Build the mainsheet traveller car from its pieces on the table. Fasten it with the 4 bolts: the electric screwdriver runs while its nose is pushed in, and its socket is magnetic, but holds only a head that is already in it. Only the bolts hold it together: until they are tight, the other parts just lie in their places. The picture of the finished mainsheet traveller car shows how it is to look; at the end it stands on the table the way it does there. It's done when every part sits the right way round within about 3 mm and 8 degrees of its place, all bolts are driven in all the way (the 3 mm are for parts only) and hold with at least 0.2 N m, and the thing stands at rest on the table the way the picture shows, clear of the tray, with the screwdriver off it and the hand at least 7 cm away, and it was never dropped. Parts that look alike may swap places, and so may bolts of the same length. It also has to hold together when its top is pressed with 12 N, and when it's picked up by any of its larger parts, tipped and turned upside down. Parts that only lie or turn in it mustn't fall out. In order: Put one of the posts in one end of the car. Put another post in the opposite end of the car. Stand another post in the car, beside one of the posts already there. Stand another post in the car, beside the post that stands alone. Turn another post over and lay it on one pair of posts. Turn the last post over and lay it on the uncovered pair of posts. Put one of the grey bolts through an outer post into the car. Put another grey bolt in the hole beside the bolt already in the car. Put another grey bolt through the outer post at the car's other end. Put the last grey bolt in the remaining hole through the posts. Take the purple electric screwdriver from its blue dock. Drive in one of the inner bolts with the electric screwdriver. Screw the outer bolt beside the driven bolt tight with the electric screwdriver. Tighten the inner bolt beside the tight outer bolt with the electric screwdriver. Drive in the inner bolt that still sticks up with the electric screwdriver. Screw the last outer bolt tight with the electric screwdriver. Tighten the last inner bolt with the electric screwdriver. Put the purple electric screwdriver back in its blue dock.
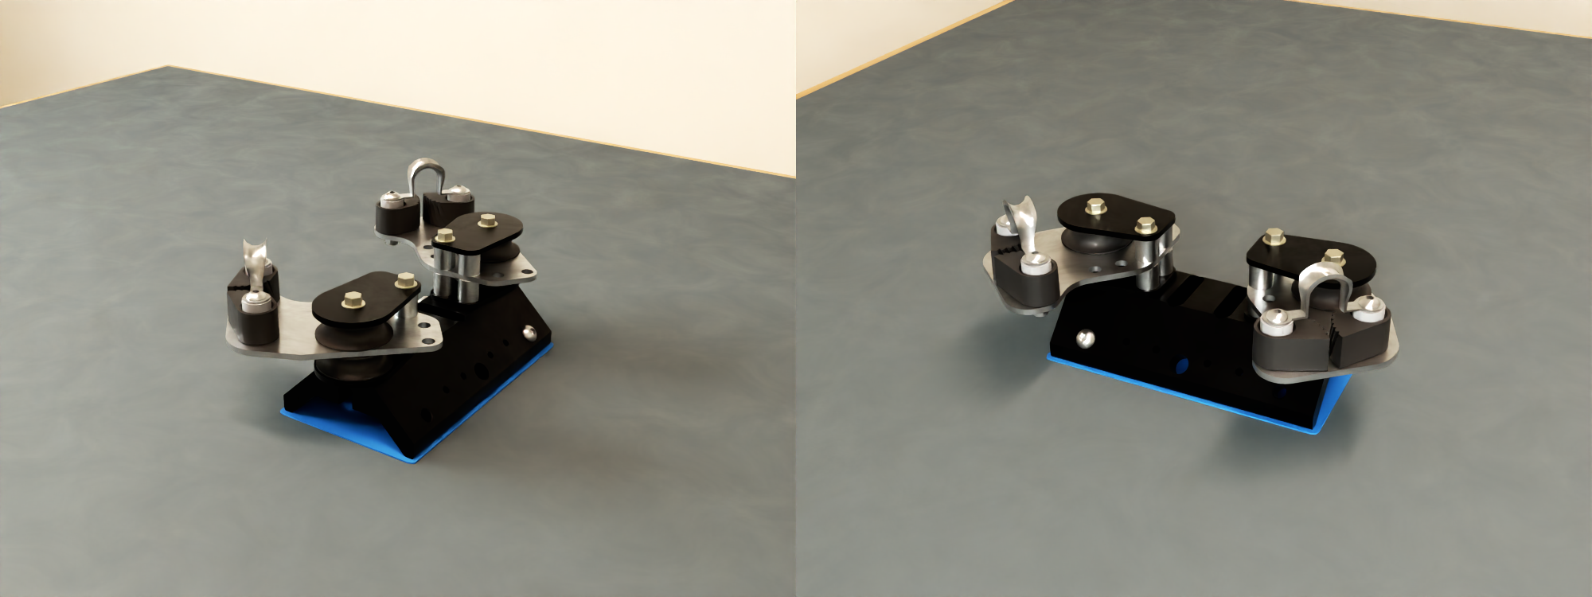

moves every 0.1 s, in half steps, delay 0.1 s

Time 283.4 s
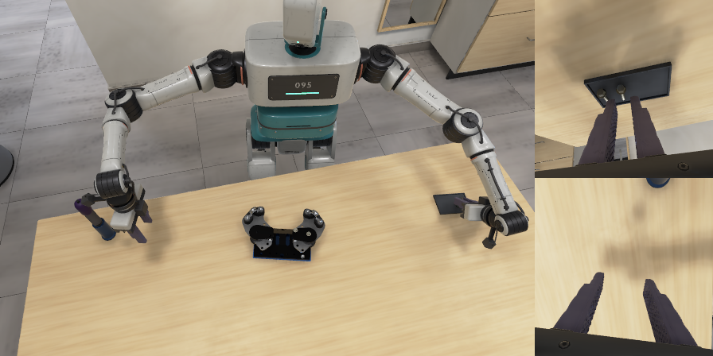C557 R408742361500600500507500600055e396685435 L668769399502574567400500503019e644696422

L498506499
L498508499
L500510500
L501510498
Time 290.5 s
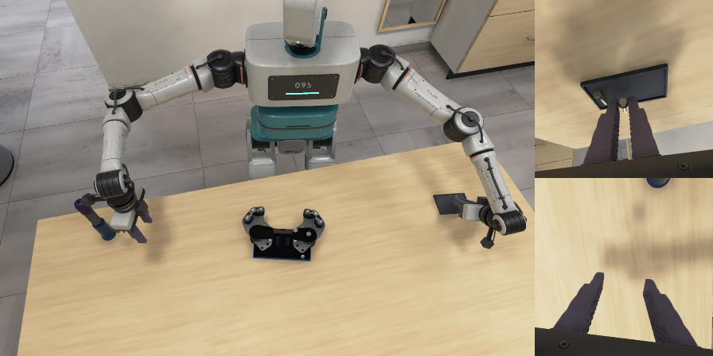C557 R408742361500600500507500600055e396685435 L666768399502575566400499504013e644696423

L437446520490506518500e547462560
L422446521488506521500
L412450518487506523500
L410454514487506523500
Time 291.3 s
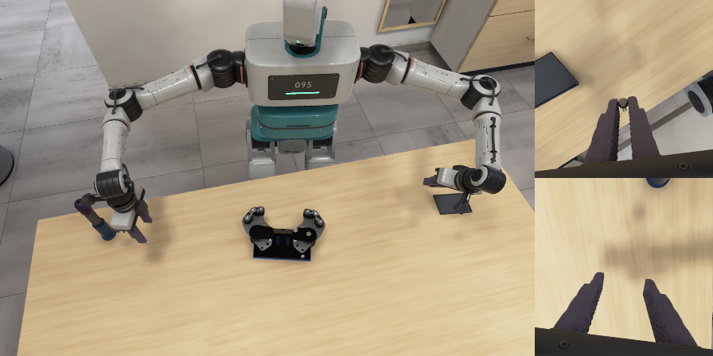C557 R408742361500600500507500600055e396685435 L632747406486586549405474519013e659685444

L401470498482510520500
L398474494482510520500
L398478494482510520500
L399480492482510520500
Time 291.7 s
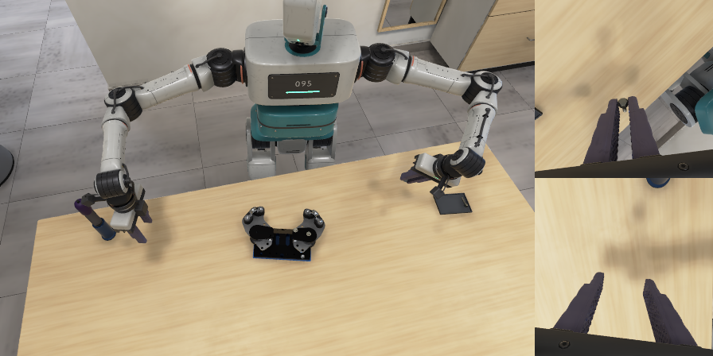C557 R408742361500600500507500600055e396684435 L610741405478590539412465531013e659683446

L398480490480510519500
L395480488481510517500e489496471
L394480485480510516500
L395480483480510516500
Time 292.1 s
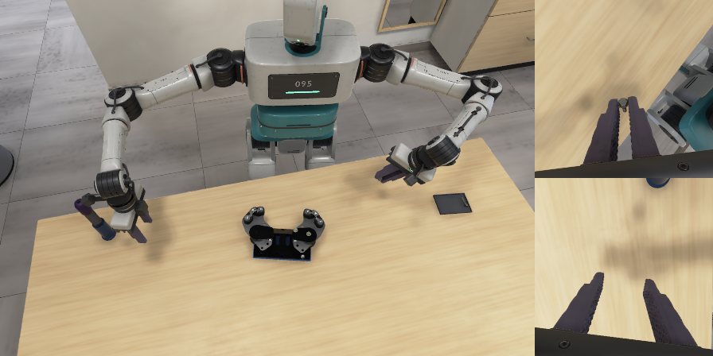C557 R408742361500600500507500600055e396684435 L588736403470591528419460544013e658683441

L396484482480510516500
L397486480478512515500
L398488478478512515500e471498450
Re500506500 L400488479477510513500
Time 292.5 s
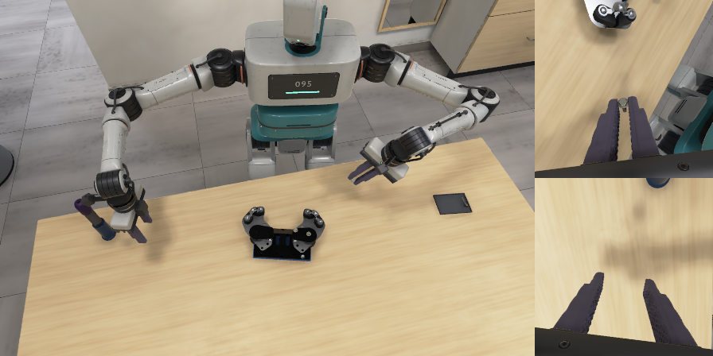C557 R408742361500600500507500600055e396684435 L565733399462591516428460557013e653684432

L401488477477510513500e460502448
L401492473477510513500
L401500468477510513500
L400500466476510510500
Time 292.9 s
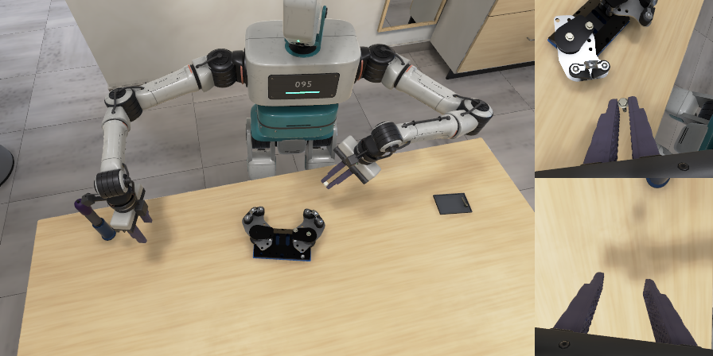C557 R408742361500600500507500600055e396684435 L543731394455589504436465569013e643684419

L401502464475510509500
L401506459475508509500e437504452
L403508460475508509500
L405508457473510508500
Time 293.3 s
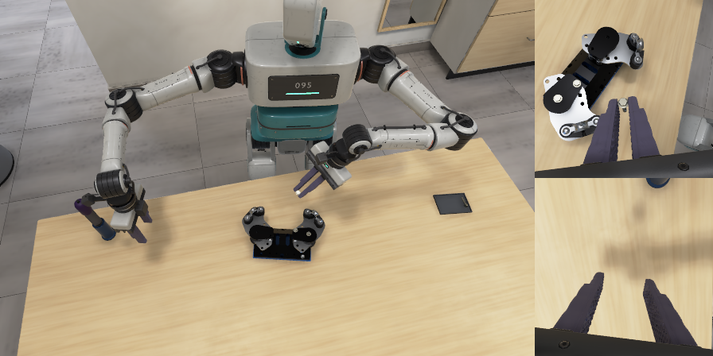C557 R408743361500600500507500600055e396685435 L521732386450586491444475579013e630685407

L407510453473510508500
L413518447474508506500
L423526441474506506500
L436532442477506505500
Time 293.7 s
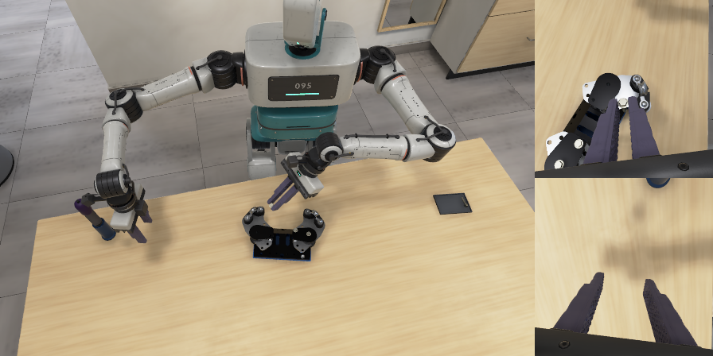C557 R408742361500600500507500600055e396685435 L501735376445581479451489586013e614688400

L451538448480506503500e461520492
L470540459485504503500
L487536474490502501500
L496528486
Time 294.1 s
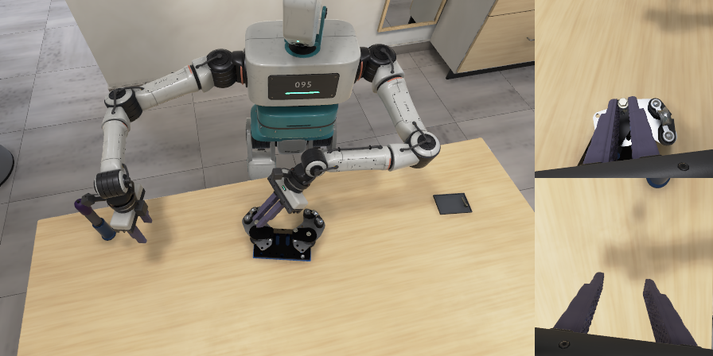C557 R408742361500600500507500600055e396684435 L492742366442576472455499589013e605692397

L501516494
hold
hold
hold
hold
